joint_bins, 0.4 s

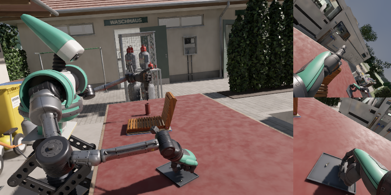R joints 29 57 -17 84 86 -59 -16, 548 -357 12, -10 30 -95, 95 32 0, 0, tips 18 40 106, 20 53 107, 7 44 63, -10 41 57, -22 42 51. L joints 16 63 7 100 141 -49 22, 530 282 317, 0 -100 1, -100 0 0, 0, tips 67 -95 79, 22 -49 81, 5 -46 80, -12 -43 79, -29 -51 80. Torso joints 196. Base. Camera 358 -1040 481, 12 97 -22, 99 -14 -9

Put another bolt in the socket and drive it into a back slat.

128 129 128 129 128 127 129 1 127 129 128 128 128 128 128 128 128 128 129 127 128 128 128 128 128 128 128 128 128 128 0 128 128 128 128 128 128 128 128 128 128 128 128 128 128 128 128 128 128 128
